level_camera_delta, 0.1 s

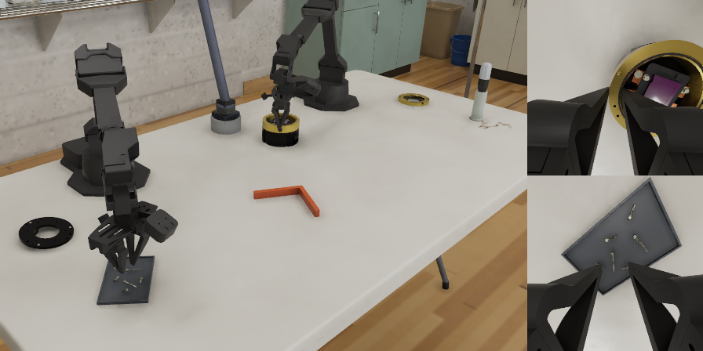R -252 653 899, -1 100 3, 48 -2 88, 30. L 63 629 1596, -1 100 1, 7 -1 100, 14. Camera 703, 1 45 89, 100 -2 0

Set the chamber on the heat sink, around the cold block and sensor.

R500500500500500500501 L500495500500500500496
